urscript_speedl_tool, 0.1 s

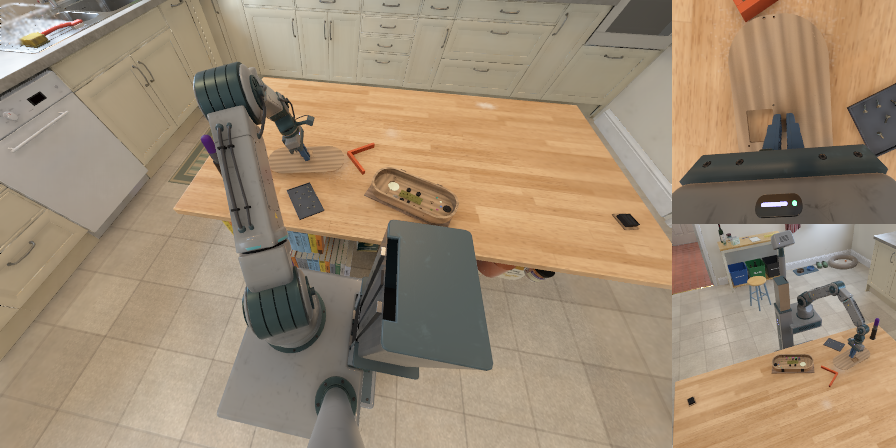R -118 623 709, 34 94 4, 3 3 -100, 7. Base. Head -80 58. Camera 667, 0 85 53, 100 0 0

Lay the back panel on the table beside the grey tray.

speedl(in_tool([-0.014, 0.005, 0.036, 0.00, 0.00, 0.00]), a=5)
rq_move(255)
set_base([0.000, 0.000, 0.00])
set_head([0.00, 0.00])
